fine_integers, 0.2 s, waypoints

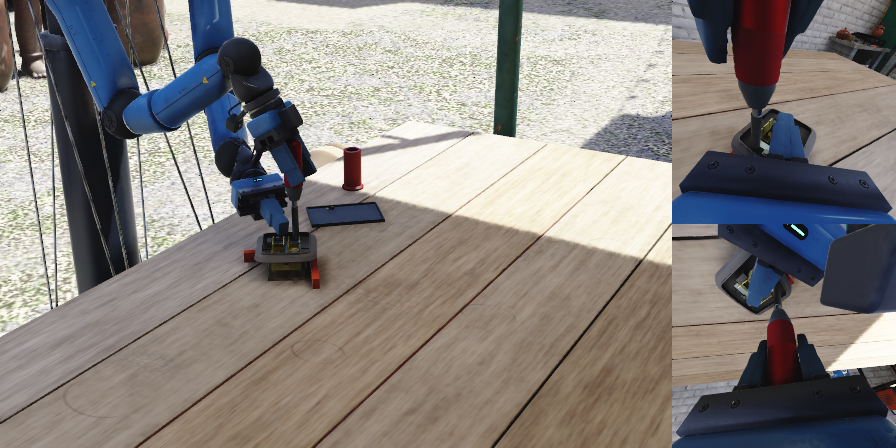R 624 -205 176, 48 8 -87, -15 99 1, 38. L 601 -241 86, 83 -48 -27, -50 -86 0, 0. Base. Camera 1514 -1475 740, -50 77 -39, 84 54 -2
62428,-20536,17569,-1908,26226,615,3759,60089,-24057,8623,22049,-5950,16658,0,0,0,0

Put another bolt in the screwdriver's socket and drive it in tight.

62364,-20491,17332,-1900,26222,624,2803,60071,-24050,8638,22054,-5953,16649,0,0,-13,-2
